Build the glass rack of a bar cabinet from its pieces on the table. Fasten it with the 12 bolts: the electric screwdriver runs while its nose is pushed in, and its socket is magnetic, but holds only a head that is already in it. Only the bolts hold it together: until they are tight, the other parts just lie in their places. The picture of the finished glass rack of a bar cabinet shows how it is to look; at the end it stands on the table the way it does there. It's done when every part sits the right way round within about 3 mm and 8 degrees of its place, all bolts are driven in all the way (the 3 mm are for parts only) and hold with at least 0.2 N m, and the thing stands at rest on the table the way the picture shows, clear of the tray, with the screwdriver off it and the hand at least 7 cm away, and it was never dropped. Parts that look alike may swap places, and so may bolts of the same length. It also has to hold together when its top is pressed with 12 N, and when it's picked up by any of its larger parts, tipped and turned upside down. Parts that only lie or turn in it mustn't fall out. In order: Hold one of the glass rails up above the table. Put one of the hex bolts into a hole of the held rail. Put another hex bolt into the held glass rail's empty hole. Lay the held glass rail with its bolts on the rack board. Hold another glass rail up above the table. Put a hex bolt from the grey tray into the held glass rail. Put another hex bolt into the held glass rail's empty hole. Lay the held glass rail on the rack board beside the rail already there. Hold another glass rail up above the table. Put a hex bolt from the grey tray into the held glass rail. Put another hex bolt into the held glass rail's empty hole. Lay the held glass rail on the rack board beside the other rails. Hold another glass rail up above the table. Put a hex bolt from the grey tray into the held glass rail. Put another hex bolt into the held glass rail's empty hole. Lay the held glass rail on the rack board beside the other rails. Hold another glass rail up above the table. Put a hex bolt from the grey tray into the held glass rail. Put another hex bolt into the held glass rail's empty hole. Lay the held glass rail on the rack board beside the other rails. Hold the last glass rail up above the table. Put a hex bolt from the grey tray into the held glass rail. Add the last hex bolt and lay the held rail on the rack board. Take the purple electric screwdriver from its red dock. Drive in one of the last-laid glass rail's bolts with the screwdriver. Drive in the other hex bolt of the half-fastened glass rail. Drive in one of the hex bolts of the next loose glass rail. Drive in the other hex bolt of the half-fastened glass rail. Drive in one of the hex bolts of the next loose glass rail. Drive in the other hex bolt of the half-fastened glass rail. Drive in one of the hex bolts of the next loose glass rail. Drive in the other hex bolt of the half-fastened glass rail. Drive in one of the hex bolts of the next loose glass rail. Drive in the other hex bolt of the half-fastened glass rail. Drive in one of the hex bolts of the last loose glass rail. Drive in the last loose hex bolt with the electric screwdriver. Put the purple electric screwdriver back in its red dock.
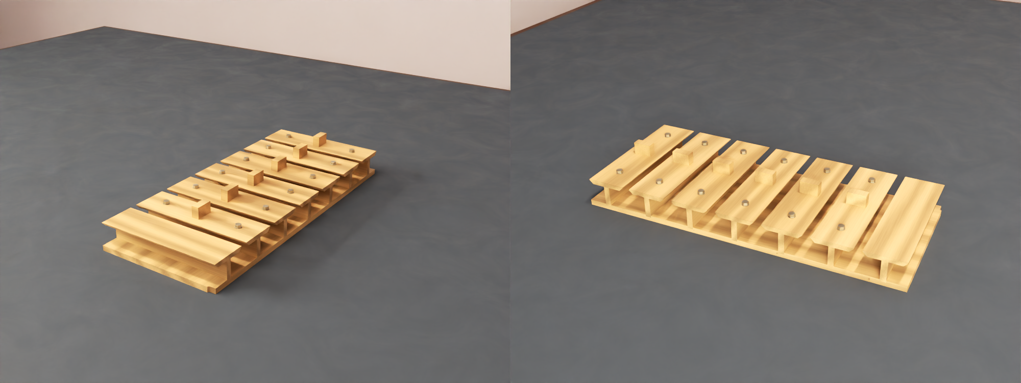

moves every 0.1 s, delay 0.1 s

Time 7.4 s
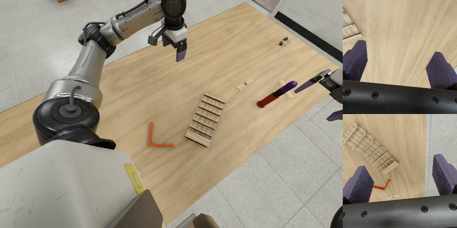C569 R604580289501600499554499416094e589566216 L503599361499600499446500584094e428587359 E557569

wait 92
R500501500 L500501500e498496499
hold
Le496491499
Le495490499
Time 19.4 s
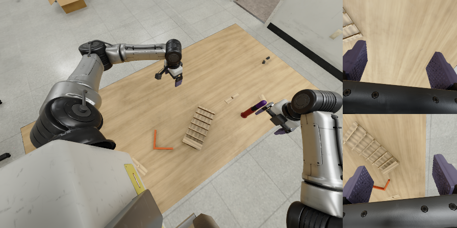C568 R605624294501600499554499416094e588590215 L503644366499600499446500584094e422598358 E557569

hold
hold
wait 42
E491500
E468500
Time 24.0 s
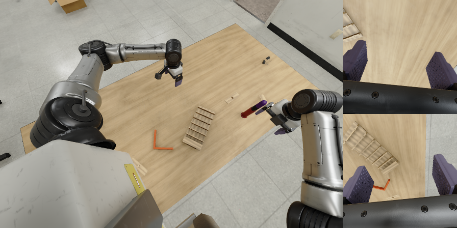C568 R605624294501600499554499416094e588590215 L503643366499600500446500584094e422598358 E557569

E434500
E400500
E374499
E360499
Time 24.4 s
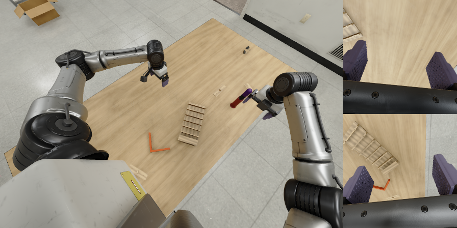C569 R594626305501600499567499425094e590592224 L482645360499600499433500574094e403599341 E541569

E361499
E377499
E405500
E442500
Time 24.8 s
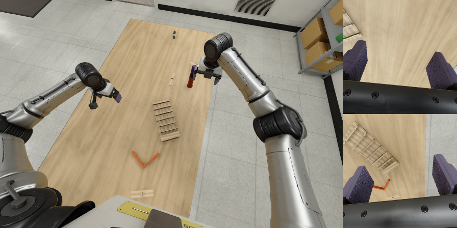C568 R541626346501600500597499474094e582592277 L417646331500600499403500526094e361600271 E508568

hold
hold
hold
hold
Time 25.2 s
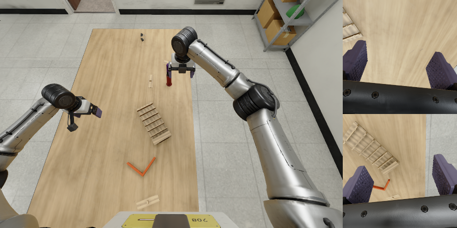C568 R512625352501600500600499499094e569591295 L396645307500600499400500501094e357599235 E500569

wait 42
B499500500
B494500500
B486500500
B478500500
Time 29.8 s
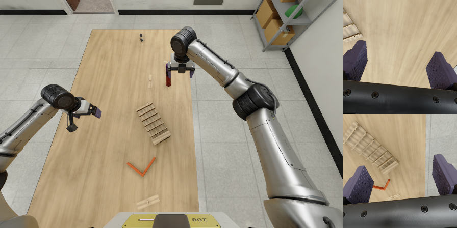C568 R512625353501600500600499499094e569592295 L396645308500600499400500501094e357600235 E500568

B471500499
B464500499
B457500499
B451500500
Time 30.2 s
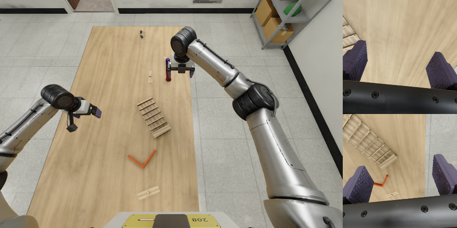C568 R515624349501600500600499500094e573591292 L400644302500600499400500500094e362598229 E500568

B445500500
B440500499
B436500499
B432500499
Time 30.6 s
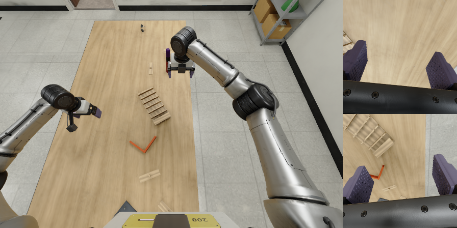C569 R513624347501600500600499500094e571591290 L398644300500600499400500500094e360598228 E500569

B430499499
B428499499
B426500499
B426500499
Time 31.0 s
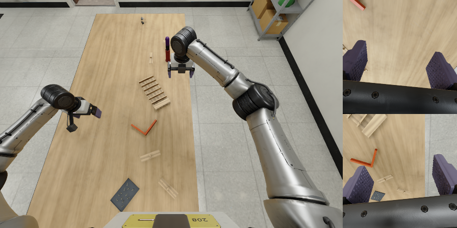C568 R508625345501600500600499499094e565592288 L392645299500600499400500500094e354599227 E500569

B426499499
B428499499
B430500499
B433500499
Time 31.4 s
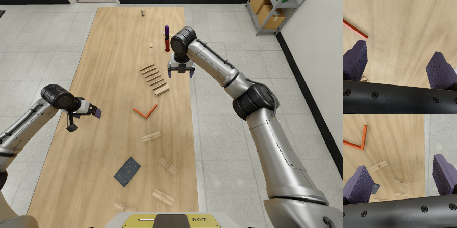C569 R510630346501600500600499499094e567596289 L394649300500600499400500501094e355603228 E500569

B436499499
B440499499
B446499499
B452500499
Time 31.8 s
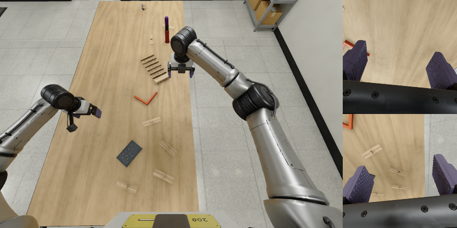C569 R513624346501600500600499499094e570590289 L397644301500600499400500501094e358598229 E500569

B458500499
B464499500
B471499500
B479500500
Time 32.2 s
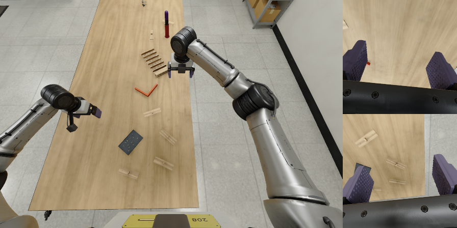C569 R508624349501600500600499500094e566590294 L393644302500600499400500500094e355598232 E500569

B486500500
hold
hold
hold
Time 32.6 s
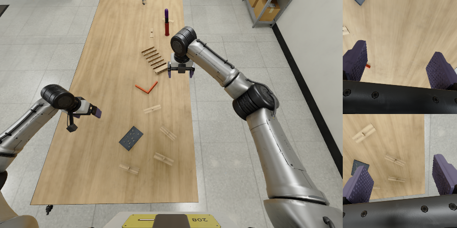C569 R511624354501600500600499500094e569590297 L396644307500600499400500500094e357598235 E500569

hold
hold
hold
hold
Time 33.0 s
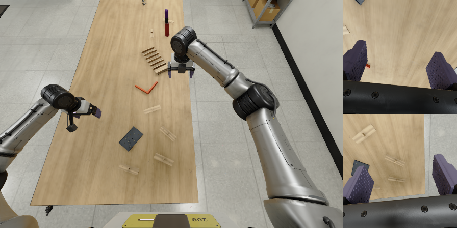C568 R514624353501600500600499500094e572590296 L399644307500600499400500500094e361598234 E500569

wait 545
L501500500500500500460
L505502499500501500460
L511505499500502500460
L519511498500504500500
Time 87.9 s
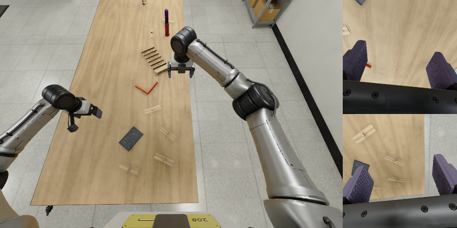C568 R514624353501600500600499500094e572590296 L401645306500600499400500501091e361599235 E500569

L528515498500506500460
L537518496500508500460
L542520495500508500461
L545522495500509500500
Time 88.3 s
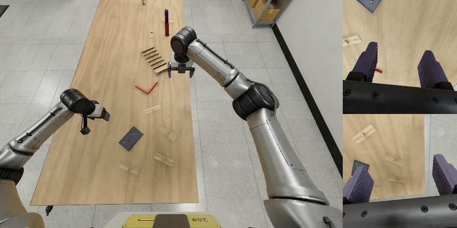C568 R514624353501600500600499500094e572590296 L415652305500600499401500512055e367607239 E500569

L546523496500510500500
L547523497500510500500
L547523496500509500500
L546523495500509499500
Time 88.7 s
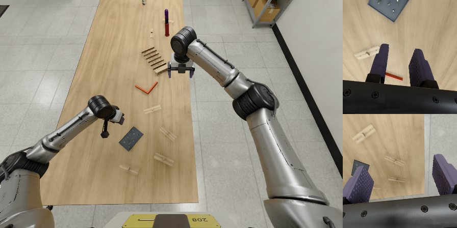C568 R514624353501600500600499500094e572590296 L435662303499600499403500525034e377618246 E500569

L544523495500509499500
L544522496500510500500
L545522496500510500500
L546521496500509500500
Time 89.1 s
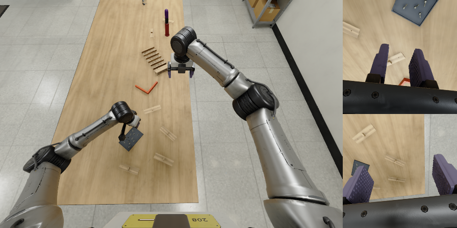C569 R511624354501600500600499500094e569590297 L450671302500600499408500539034e386627252 E500569

L546521496500509500500
L547522495500510500500
L546523494500510500500
L546524494500509500500
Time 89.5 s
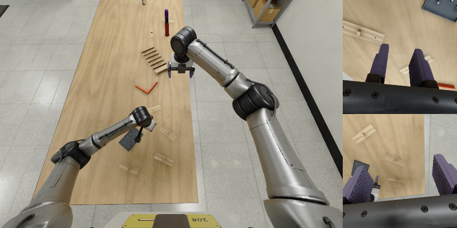C568 R515624353501600500600499500094e572590296 L473681299499600499414500551034e404634256 E500569

L546523495500509499500
L543523496500509499500
L538524497501508500500e532507507
L528524497501506500500
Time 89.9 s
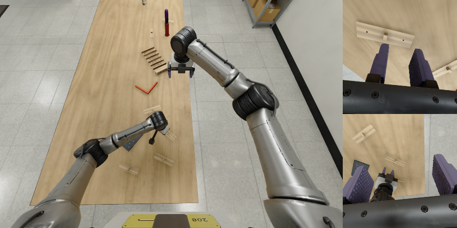C568 R515624353501600500600499500094e572590296 L491691298499600499421500562034e420639259 E500569

L518521497500504500500
L508516498
L503510500
L500505500
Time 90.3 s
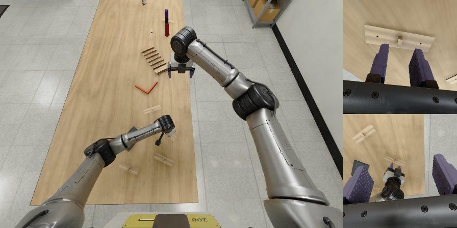C569 R511624354501600500600499500094e568590297 L493698298499600499423500564034e422640260 E500569

hold
hold
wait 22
L500500500500500500495
L501503500
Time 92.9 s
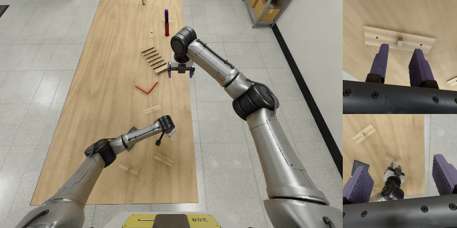C568 R514624353501600500600499500094e572590296 L496699297499600499424500564034e425641259 E500569

L501507500
L502513501501500500505
L501518502
L501519501
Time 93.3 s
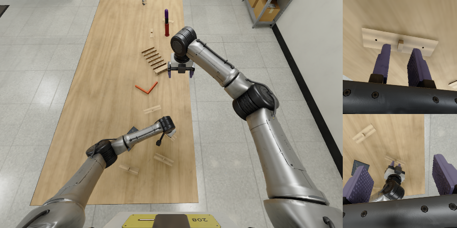C568 R514624353501600500600499500094e572590296 L497704297499600500423500564029e427642258 E500569

L500516501500500501500
L500512501
L500508501
L500504500
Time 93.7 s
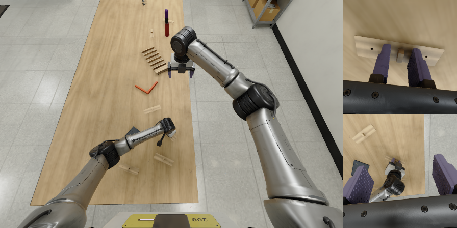C569 R511624354501600500600499500094e569590297 L494709299498600500423499564029e426643258 E500569

hold
hold
L500500501500500500470
hold
hold
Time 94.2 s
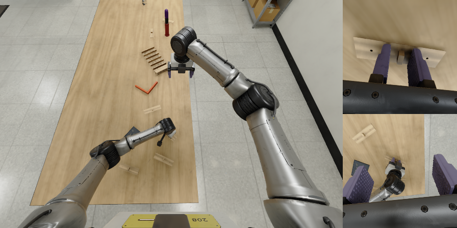C568 R514624353501600500600499500094e572590296 L497710298498600500423499564029e430643257 E500569

L500500500
hold
hold
hold
